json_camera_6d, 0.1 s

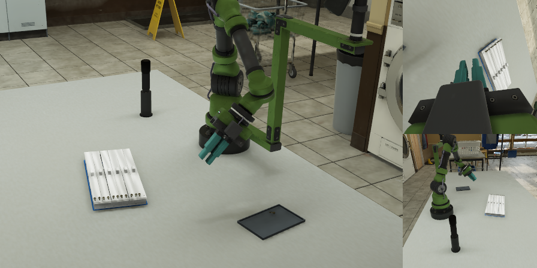R 14 58 1448, -63 77 6, -76 -60 -23, 12. Camera 1538, 3 -92 -40
{"arm": {"position": [0.014, 0.058, 1.448], "rotation": [0.144, 0.191, -0.971, -0.762, -0.605, -0.232], "gripper": 0.012}}

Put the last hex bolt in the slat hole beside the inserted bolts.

{"arm": {"position": [0.036, 0.060, 1.446], "rotation": [-0.095, 0.064, -0.993, -0.819, -0.572, 0.041], "gripper": 0.012}}
